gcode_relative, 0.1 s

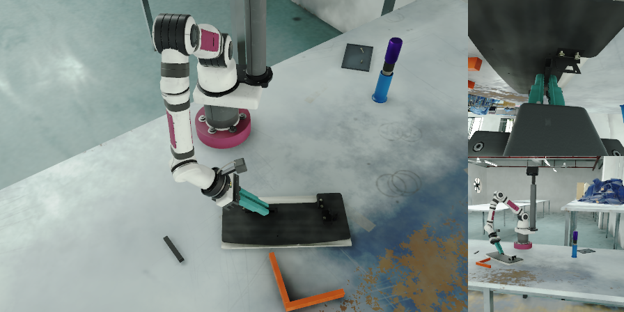R 291 173 37, -15 68 -72, -98 -21 1, 6. Camera 812 264 857, -63 -18 -76, -21 98 -6

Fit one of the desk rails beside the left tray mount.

G91 G1 X-0.6 Y0.7 Z-2.1 A0.3 B-0.4 C0.5 S4.0
